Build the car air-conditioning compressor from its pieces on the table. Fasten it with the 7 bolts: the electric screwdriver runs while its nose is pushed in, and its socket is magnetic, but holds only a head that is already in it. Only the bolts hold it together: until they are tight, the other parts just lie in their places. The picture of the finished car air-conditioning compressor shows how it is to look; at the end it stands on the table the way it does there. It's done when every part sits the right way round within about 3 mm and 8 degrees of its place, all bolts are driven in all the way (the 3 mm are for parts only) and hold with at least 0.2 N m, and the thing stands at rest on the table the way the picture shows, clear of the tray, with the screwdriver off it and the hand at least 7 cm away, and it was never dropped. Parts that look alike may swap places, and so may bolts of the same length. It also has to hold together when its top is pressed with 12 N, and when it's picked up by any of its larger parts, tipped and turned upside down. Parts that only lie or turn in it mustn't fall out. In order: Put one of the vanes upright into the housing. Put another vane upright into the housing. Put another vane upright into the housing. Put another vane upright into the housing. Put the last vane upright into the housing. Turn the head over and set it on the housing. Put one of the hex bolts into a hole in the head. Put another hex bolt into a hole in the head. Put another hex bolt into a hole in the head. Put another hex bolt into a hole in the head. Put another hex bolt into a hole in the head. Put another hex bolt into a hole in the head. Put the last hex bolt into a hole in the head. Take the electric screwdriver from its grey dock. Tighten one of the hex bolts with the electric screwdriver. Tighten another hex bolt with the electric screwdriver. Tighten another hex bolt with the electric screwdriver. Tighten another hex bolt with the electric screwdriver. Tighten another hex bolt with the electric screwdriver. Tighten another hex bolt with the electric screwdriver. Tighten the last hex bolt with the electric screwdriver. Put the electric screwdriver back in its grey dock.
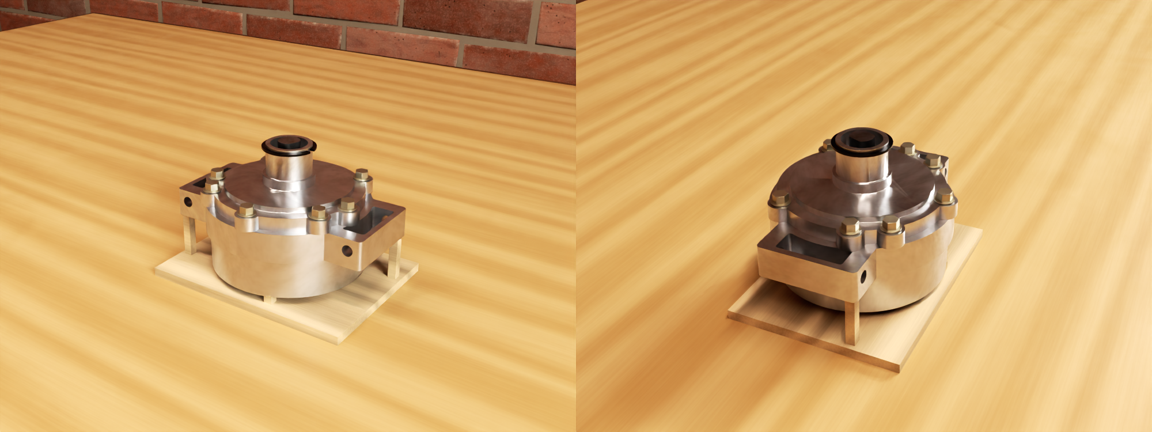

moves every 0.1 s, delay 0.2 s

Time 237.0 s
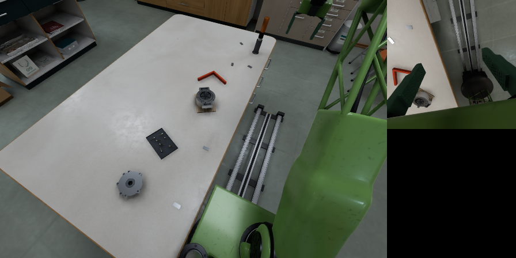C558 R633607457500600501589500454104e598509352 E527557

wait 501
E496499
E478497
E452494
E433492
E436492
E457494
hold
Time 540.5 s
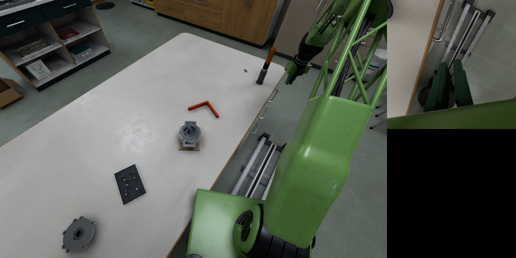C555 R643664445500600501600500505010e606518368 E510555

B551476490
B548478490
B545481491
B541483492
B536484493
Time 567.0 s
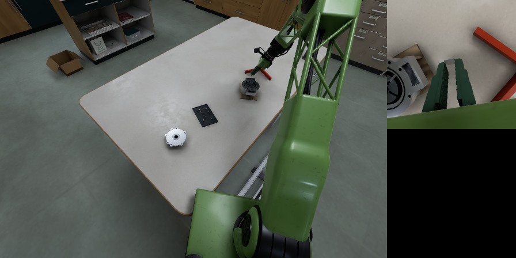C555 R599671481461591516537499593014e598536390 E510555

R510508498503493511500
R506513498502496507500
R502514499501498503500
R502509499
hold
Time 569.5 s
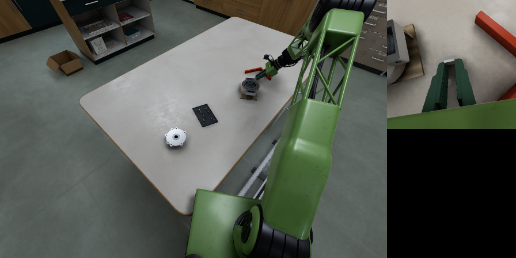C555 R606679480440579515523499597014e612550394 E510555

hold
hold
hold
hold
R500500500500500500514
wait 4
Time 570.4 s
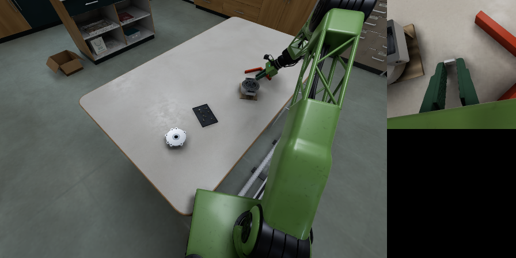C555 R606679480440579515523499597026e612550393 E510555

hold
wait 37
R501497500
R503488500499501499500
R504483500499504498500
R503486501499510496500
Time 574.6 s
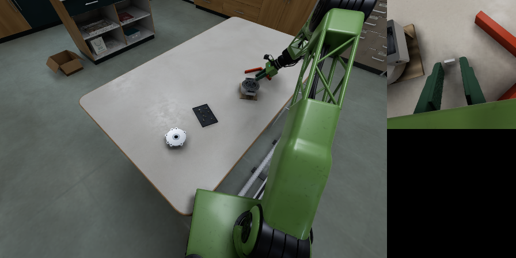C555 R606679480440579515523499597028e612550393 E510555

R502494502498515495500
R501496503498517494500
R501499503497517493500
R500500502496517493500
R500500502496517493503
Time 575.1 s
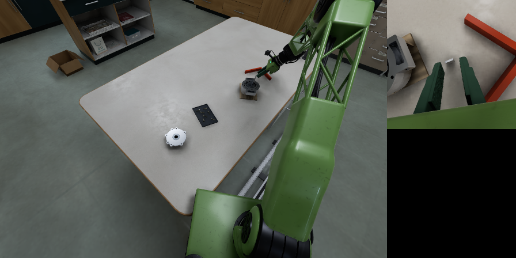C555 R607673481450583524542499591028e608540389 E510555

R500500501496517494503
R500500501496517494503
R501500501495517494495
R500500500495517495500
R500501499494516495500
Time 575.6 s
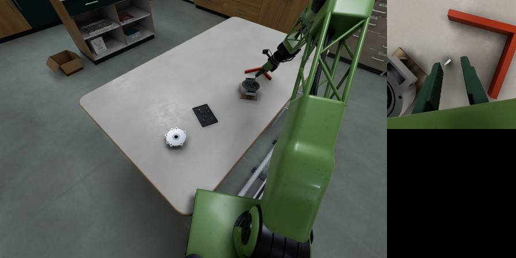C555 R608673481468590530568499573032e601533387 E510555

R500500499494516495500
R500500501494517496500
R500500500493517496500
R501500500493517496500
R500499500493517497503
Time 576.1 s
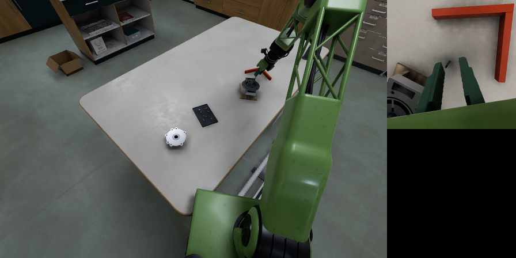C555 R607673482485595528587500549027e594531387 E510555

R500499499493517498500
R499500498493517498494
R499499498493517498500
R499499498493517499500
R499500498493517500500
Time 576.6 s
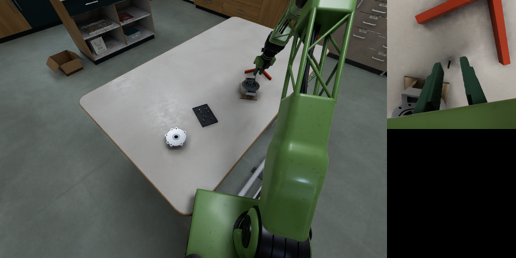C555 R607673481496598518598500520027e589531389 E510555

R498500498493517500500
R497499498493516500500
R498499499494514500500
R499502499495510501500
R499504500497506501500
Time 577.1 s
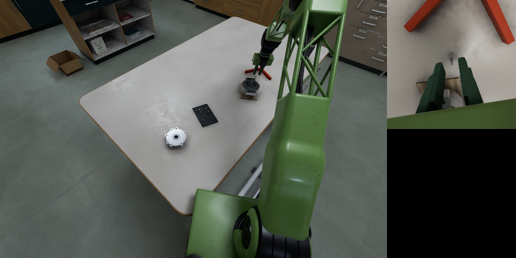C555 R606672481500600506599500489024e587534391 E510555

R500505500499503500500
R500504500
R500502500
hold
hold
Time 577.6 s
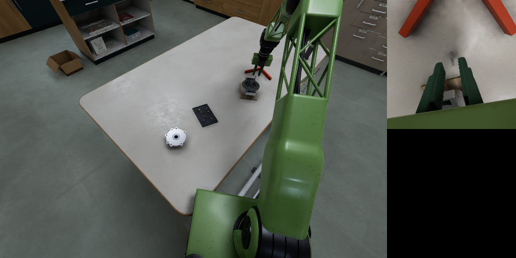C555 R606674480500600501598500478024e586537393 E510555

hold
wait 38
R500503499500500500496
R500508499500501500500
R501511499500501500497
R501511498500501500500
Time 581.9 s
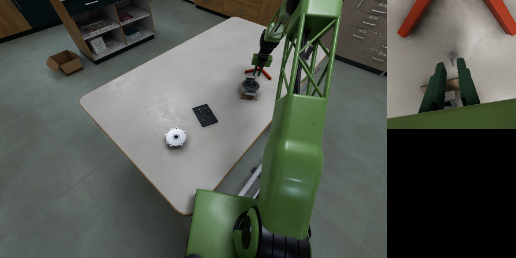C555 R606675480500600501598500478021e586537393 E510555

R500508498
R500505499500501500500
R500502500
hold
R500500500500500500483
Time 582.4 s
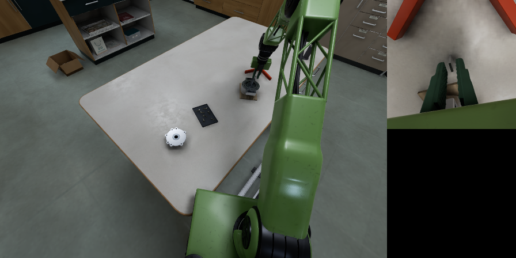C555 R606679479500600501597500476017e587539395 E510555

hold
hold
hold
hold
hold
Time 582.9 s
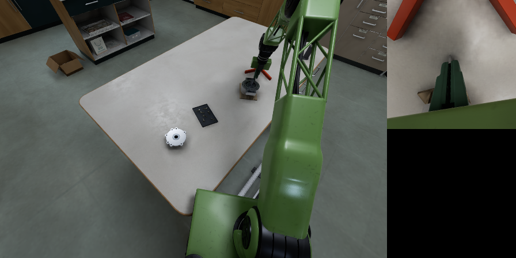C555 R606679479500600501597500476002e587539395 E510555

hold
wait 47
R500496500
R500486499500498500500
R500480497500494500500
R500485495500489500500
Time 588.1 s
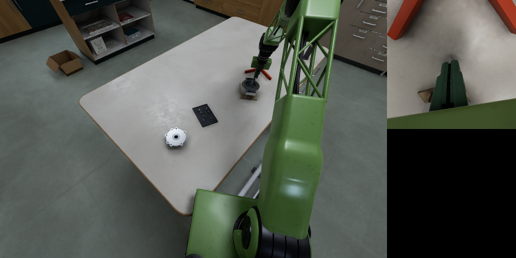C555 R606678479500600501597500476002e587539394 E510555

R500493495500484500500
R500496494499482500500
R500496494499482500500
R499496494500482500500
R498495494500481500500
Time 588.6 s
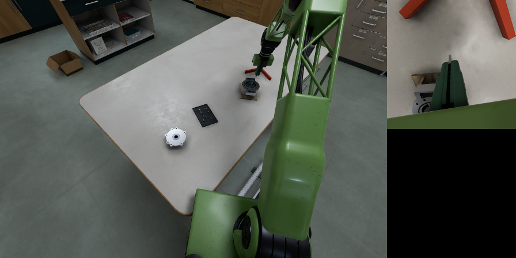C555 R606672477500600501600500502002e586534391 E510555

R499494494500481500500
R499495494500481500500
R499494493500482500500
R499494494500482500500
R499494495500481500500
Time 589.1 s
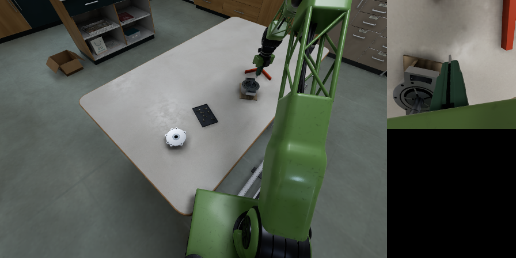C555 R605669473500600501593499536002e586530389 E510555

R499494495500481500500
R498493494500482500500
R499493493499482500500
R499493494499481500500
R499494494500481500500
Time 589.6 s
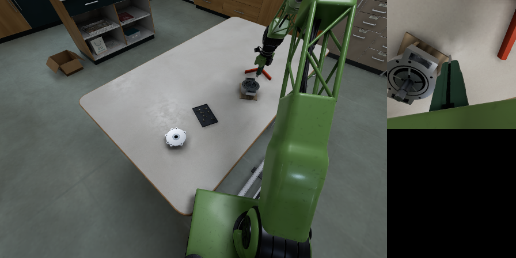C555 R605666470500600501576499566002e585527386 E510555

R498494494500482500500
R498494494500482500500
R498495494500482500500
R499494493500481500500
R499494494500481500500
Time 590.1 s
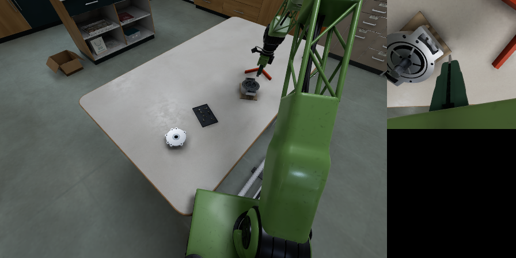C555 R604663467500600501548499588002e585523383 E510555

R499495494500482500500
R498497493500482500500
R498498492500481500500
R498497492500481500500
R499497493500482500500
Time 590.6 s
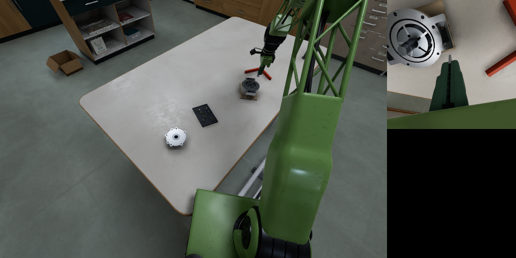C555 R603660463500600501515499599002e584519380 E510555

R498498493499482500500
R498499492499481500500
R498499492500481500500
R499498492500482500500
R498499492500483500500
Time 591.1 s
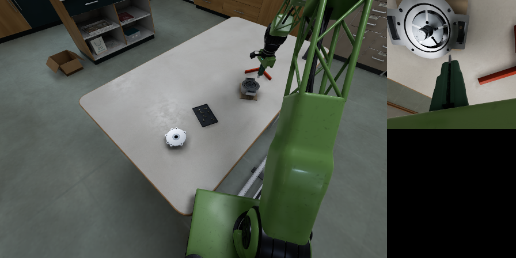C555 R602659459500600501480499598002e583517378 E510555

R497501493500485500500
R493506493500490500500
R491510494500495500500
R493508496
R497504499
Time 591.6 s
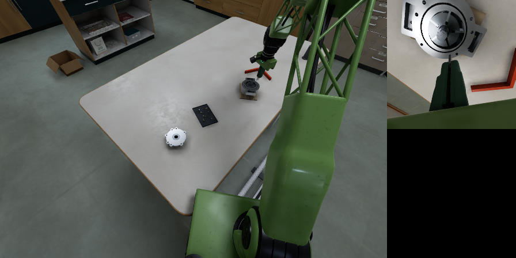C555 R600661455500600501456499590002e582515376 E510555

hold
R499500500
hold
hold
hold
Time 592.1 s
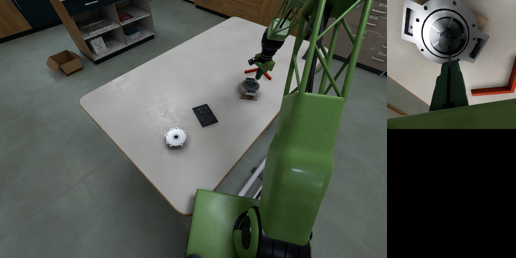C555 R599662454500600501456499590002e582515377 E510555

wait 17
R499501499
R498503499
R497504499
R497504498
R497503498
R497503498
R498503499
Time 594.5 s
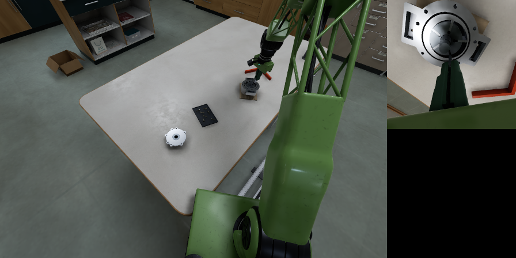C555 R598664454500600501456499590002e581515377 E510555

R499503500
R500503500
hold
R500501500
R500501500
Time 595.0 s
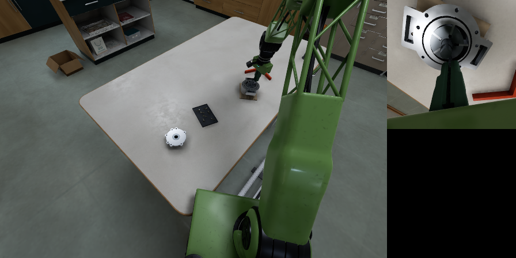C555 R597665453500600501456499590002e581516378 E510555

R500502500
R500503500
R500504500
R500500500
hold
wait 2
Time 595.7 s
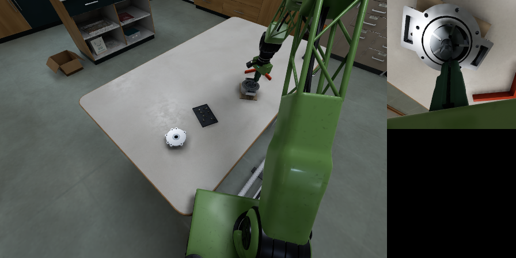C555 R597666453500600501456499590002e581516378 E510555

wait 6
R500501500
R500503500
R500504500
hold
hold
R500503500
hold
R499503500
hold
R500503501
R501503501
R501503500
R501503499
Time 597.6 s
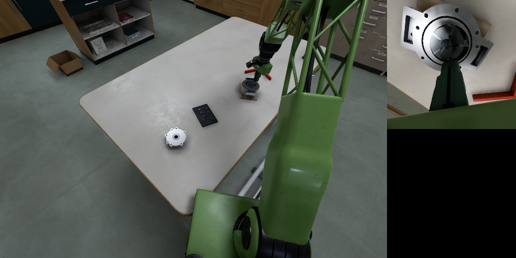C555 R597666453500600501456499590002e581516378 E510555

R501503499500500500500
R501504498
R500503498
R499503499
R498503500
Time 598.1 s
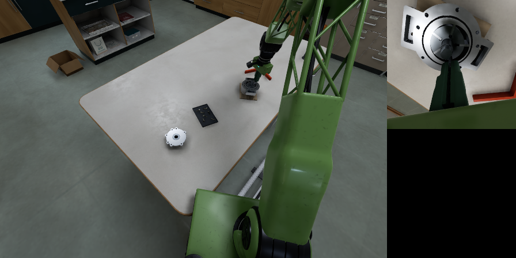C555 R597666453499600501455499590002e581516378 E510555

R497504500
R497503501
R498503502
hold
R500502501
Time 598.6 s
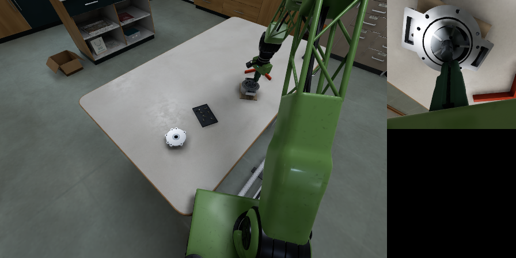C555 R596666453500600501455499590002e580516378 E510555

R501501501
R501502500
R500503500500500500500
R500504500
R500504500
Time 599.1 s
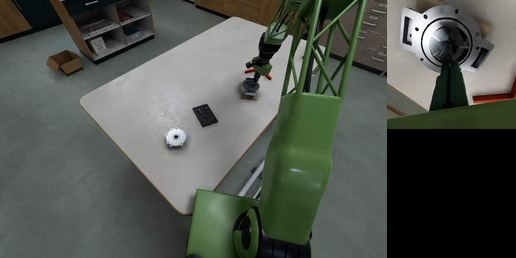C555 R596667453500600501455499590002e581517378 E510555

R500504500
R500504500
R500504500
R500503500
R500503500
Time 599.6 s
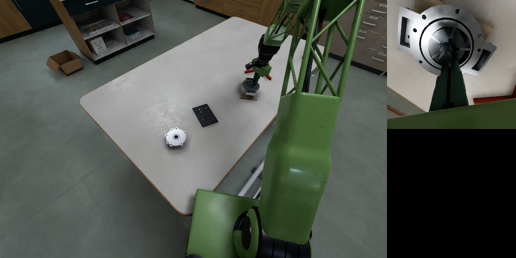C555 R596669453500600501455499590002e581518380 E510555

R500504500
R500504500
R500504500
R500504500
R500504500
